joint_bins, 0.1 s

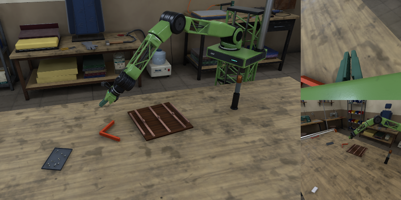R joints 0 70 63 -71 32 -82, 1212 -113 67, 50 -50 -71, -66 -75 6, 6. Torso joints 700. Base. Camera 1822 1109 874, -55 -67 -50, -77 64 -1

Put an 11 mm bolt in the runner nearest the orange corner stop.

128 125 132 157 127 100 0 128 128 128 128
